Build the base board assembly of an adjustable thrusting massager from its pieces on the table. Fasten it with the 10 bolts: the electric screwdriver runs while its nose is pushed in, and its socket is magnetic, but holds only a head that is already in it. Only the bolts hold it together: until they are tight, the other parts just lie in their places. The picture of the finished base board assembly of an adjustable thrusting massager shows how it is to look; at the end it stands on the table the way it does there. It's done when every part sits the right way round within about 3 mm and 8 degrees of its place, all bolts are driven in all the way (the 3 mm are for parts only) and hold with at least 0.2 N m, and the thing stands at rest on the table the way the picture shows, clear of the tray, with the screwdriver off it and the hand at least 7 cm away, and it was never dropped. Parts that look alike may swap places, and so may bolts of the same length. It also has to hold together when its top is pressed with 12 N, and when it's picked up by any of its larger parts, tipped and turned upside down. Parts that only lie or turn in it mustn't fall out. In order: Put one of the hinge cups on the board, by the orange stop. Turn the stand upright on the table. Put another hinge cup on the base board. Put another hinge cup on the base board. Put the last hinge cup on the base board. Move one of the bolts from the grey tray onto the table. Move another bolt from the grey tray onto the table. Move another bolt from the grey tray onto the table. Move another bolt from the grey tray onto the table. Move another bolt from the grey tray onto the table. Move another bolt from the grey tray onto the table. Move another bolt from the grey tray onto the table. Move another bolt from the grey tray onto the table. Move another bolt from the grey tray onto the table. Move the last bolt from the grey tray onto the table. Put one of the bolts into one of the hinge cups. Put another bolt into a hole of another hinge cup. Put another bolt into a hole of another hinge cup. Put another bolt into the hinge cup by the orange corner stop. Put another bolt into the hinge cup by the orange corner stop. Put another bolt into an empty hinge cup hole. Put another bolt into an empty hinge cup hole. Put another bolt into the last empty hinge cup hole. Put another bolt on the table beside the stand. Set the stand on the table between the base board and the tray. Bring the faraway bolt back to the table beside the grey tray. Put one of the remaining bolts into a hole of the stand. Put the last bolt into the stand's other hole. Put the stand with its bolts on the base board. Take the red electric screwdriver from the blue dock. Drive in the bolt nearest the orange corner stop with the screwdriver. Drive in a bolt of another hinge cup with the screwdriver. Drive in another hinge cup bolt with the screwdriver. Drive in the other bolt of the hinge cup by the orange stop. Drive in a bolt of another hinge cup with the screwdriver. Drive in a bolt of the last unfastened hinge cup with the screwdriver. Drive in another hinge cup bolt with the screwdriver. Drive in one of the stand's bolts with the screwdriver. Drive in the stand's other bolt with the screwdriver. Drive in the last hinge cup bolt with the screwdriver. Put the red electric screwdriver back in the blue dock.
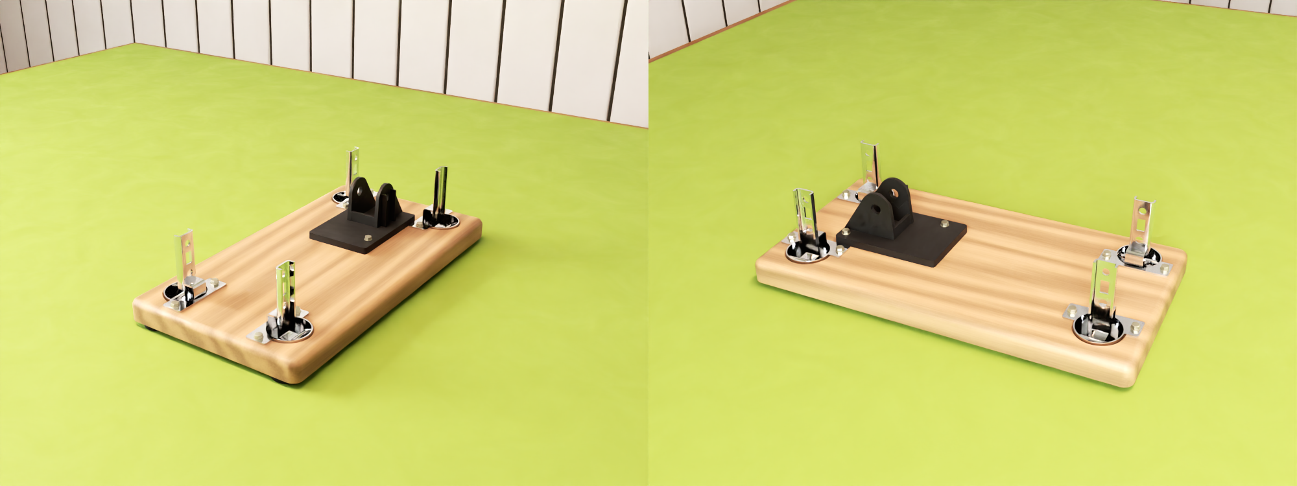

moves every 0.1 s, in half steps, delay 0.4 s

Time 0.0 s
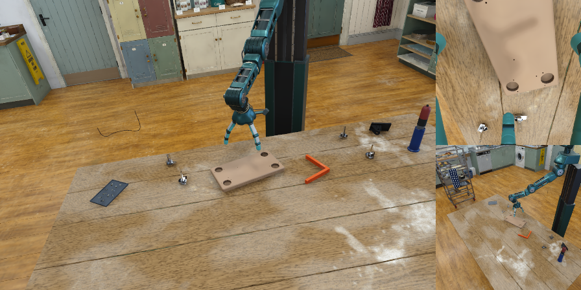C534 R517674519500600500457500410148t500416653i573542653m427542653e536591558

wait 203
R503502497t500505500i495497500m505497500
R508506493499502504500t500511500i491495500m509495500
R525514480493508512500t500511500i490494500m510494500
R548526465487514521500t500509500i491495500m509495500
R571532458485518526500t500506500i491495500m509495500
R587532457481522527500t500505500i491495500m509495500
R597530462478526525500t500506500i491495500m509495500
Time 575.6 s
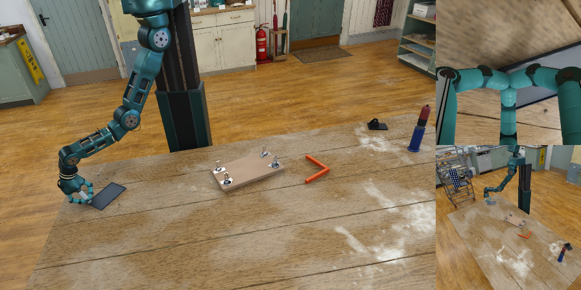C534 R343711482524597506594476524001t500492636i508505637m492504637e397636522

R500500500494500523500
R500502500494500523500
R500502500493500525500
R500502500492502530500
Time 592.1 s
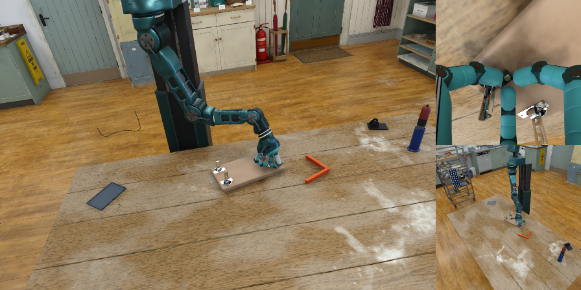C534 R542706512505599509438496579014t500484637i513508636m487508636e466646543

R501490502488500508500
R499490502490500507500
R501492502493500504500
hold
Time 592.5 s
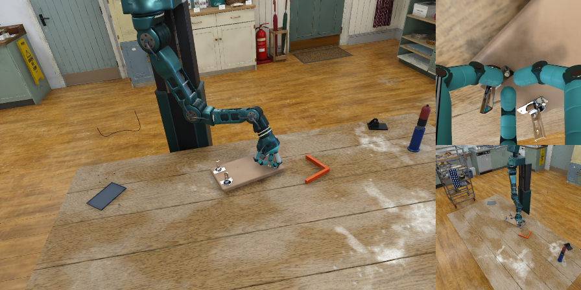C534 R542704512504600507438497579015t500484637i513508636m487508636e466647543

R500500500498500501500
hold
hold
hold
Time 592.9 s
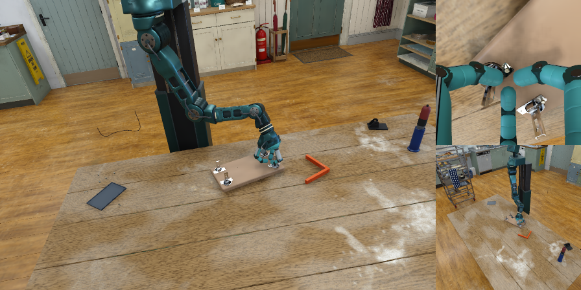C534 R542702512500600500439500579015t500484637i513508636m487508636e467646544

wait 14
R500498500
R500490500
R500480500
R500468500
R498460501
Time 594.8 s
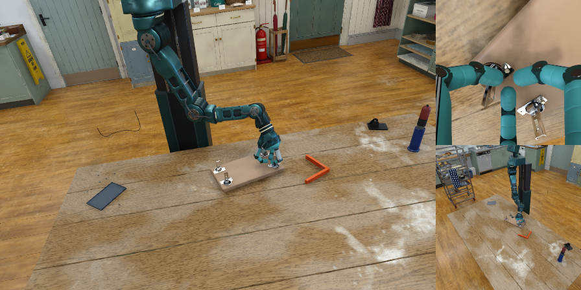C534 R542703512500600500439500579015t500484637i513508636m487508636e468646544

R489462499500504500500
R478470496501510502500
R456478492502520501500
R436482490502528501500
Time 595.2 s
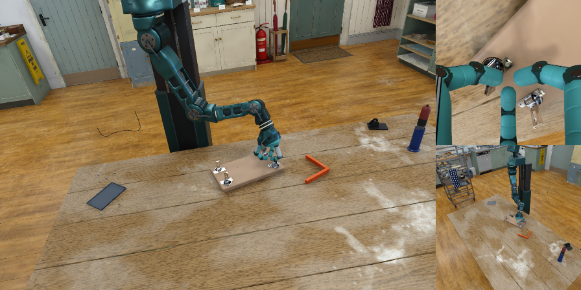C534 R542697512500600499439500579015t500484637i513508636m487508636e468646544

R416486486501536504500
R403490483502544506500
R399496485502546506500
R399498485502546506500
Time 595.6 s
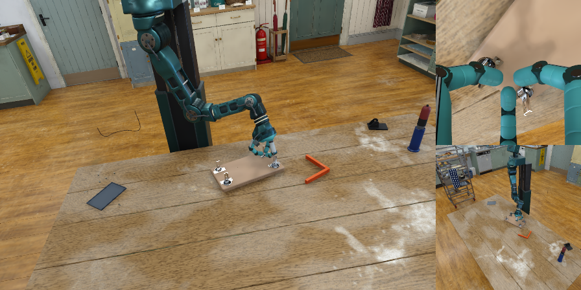C534 R535691511500600500447500585015t500484637i513508636m487508636e465647545

R397500485502546506500
R395502486502546506500
R395502486502548506500
R396502488500548506500
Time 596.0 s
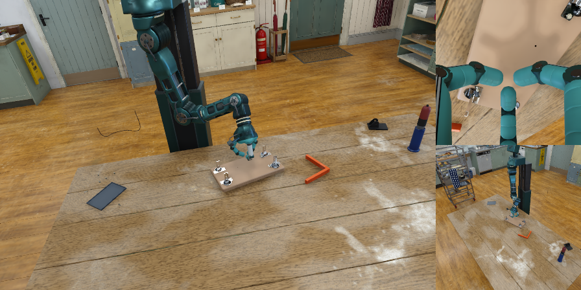C534 R514689507498600502477498597015t500484637i513508636m487508636e454650546

R397504490500546506500
R399504491500546508500
R396502494500546508500
R394502495498546509500
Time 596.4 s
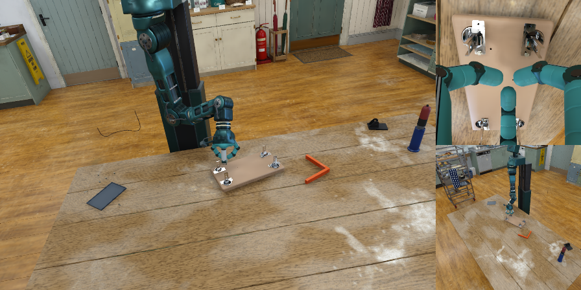C534 R491689504496600505513496599015t500484637i513508636m487508636e443652550

R393504499498546509500
R394506501498546509500
R393508499498546507500
R393510499498546509500
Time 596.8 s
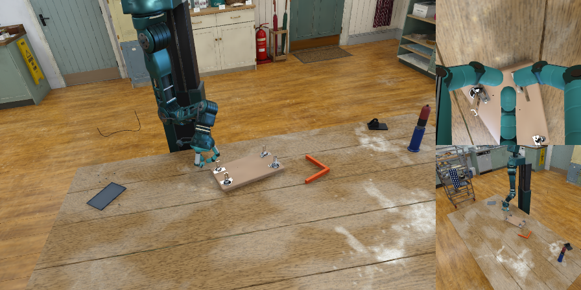C534 R468690503494600507546497589015t500484637i513508636m487508636e434652555

R394510503498546509500
R394510507498546509500
R393510512497546509500
R393512514497546511500
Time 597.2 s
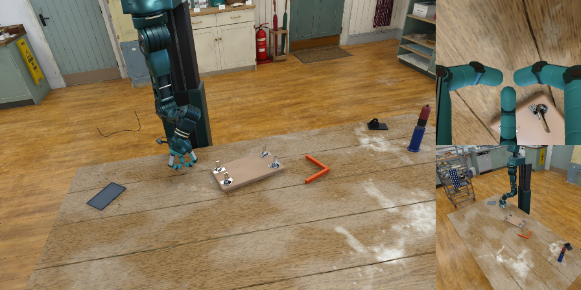C534 R445691503492599508574500567015t500484637i513508636m487508636e430652563

R396510515497546511500
R398508514497546511500
R396510517497546511500
R394510517497544511500
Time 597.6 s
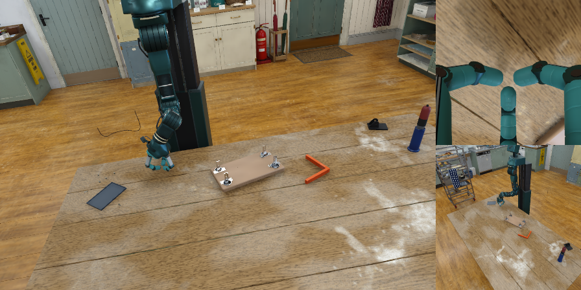C534 R422693505491599510593505537015t500484637i513508636m487508636e433651569

R394510517497544511500
R394512515497546511500
R394516515497546511500
R396518515495544512500
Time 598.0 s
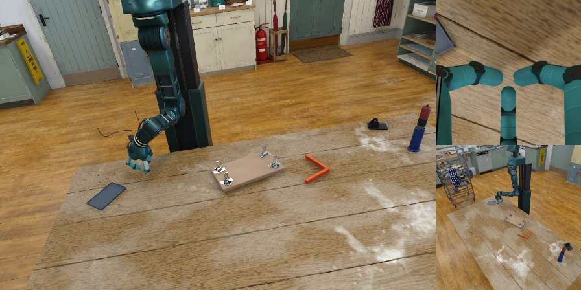C534 R399695509488599512599512503015t500484637i514508636m487508636e439651567

R397520519496542514500
R398522523498542513500
R403528523497540511500
R412530518497536509500
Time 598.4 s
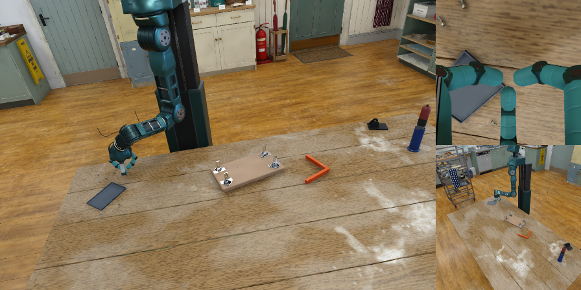C534 R377698513486598514593517469015t500484637i513508636m487508636e438652556

R439528512496526507500
R466524506497514505500
R488516502
R496508499
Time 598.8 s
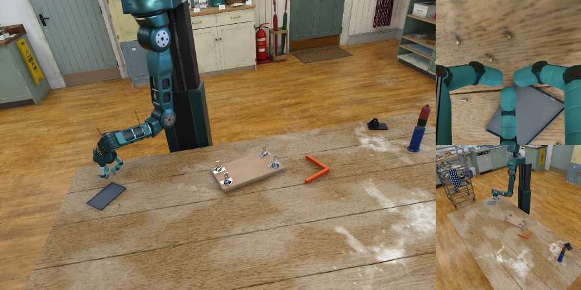C534 R356704519484597516578523441015t500484637i513508636m487508636e428652545

R499504498501500502500
hold
hold
hold
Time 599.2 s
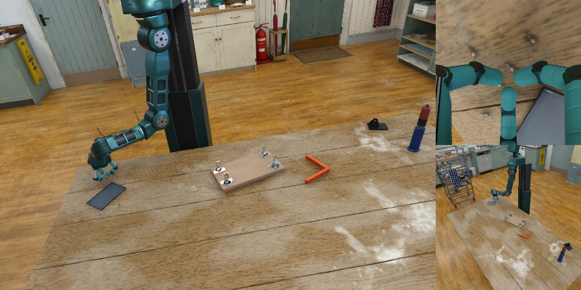C534 R349708520483597516571523434015t500484637i513508636m487508636e422650541

hold
hold
hold
hold
hold
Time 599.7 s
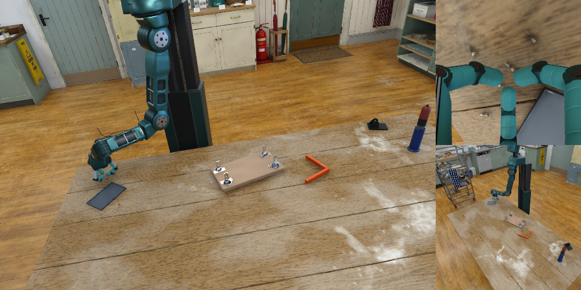C534 R349708520482597516571524434015t500484637i514508636m487508636e422650541

hold
R501508504
R500516506
R500520506
R499518504
R499516504
R501512502
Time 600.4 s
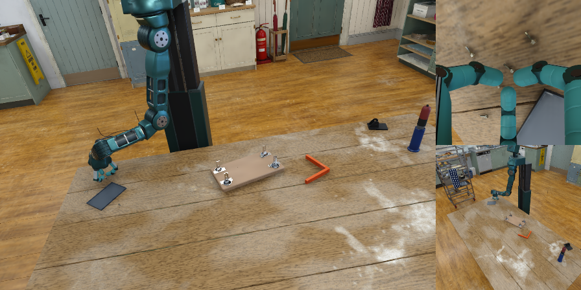C534 R349710520482597516571524434015t500484637i514508636m487508636e422650541

R500508500
R499504498
hold
R500502500t500503500i498499500m502499500
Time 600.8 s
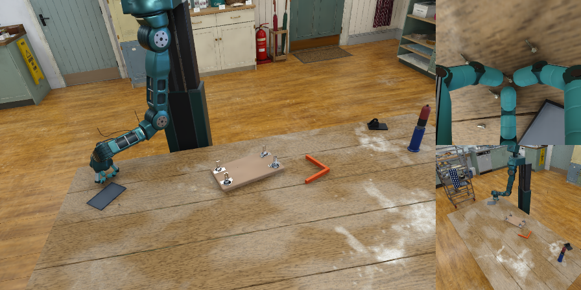C534 R349714521482597516571524434015t500484637i514508636m487508636e422650541

Rt500506500i496498500m504498500
hold
Rt500505500i496498500m504498500
Rt500505500i496498500m504498500
Ri496498500m504498500
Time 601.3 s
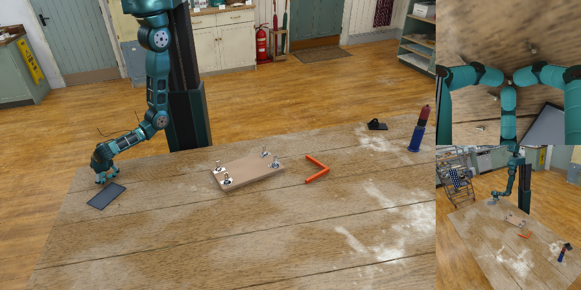C534 R349714521482597516571524434013t500486637i513507636m487507636e422650541

Ri499500500m501500500
Rt500500499i497498497m503498497
Rt500502497i495497495m505497495
Rt500502498
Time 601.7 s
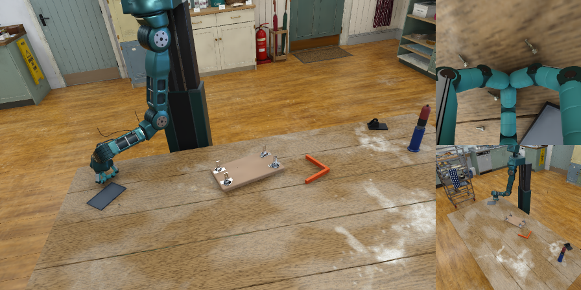C534 R349714521482597516571524434002t500493636i509505637m491505637e422650541

hold
hold
hold
hold
hold
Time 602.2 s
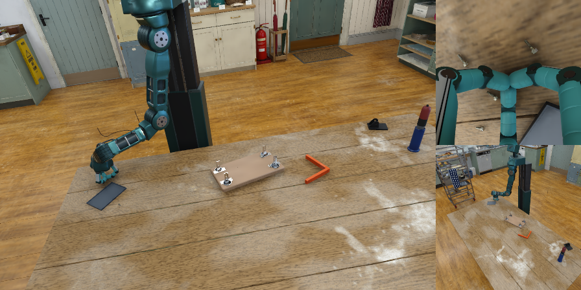C534 R349714521482597516571524434001t500494634i508505636m491505636e422650541

Rt500501500
R500498500i496498497m504498497
R500492500t500500501i497498498m503498498
R499486498500498500500
R498480494501496498500i498499498
R494476481502488491500m502499499
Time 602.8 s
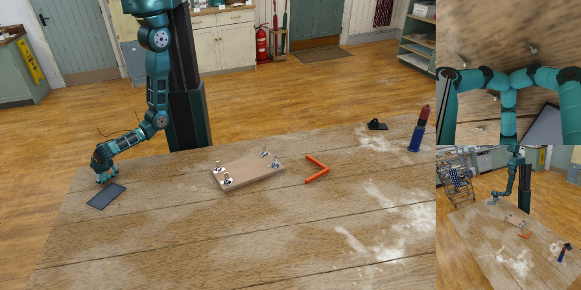C534 R349714521482597516571524434001t500494634i508505636m491505636e422650541

R491476463500476485500i498499499
R487480450500466479500i499499499m501499499
R484482440499458475500
R486484433498452473500
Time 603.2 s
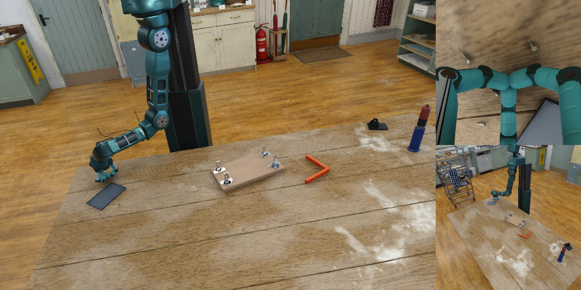C534 R349712521483597517572524435001t500493636i508505636m492505636e422650541

R486484427495448470500t500502498
R485486423493446469500
R481488422489446470500t500501499i499499500
R481494422486448473500i499499500
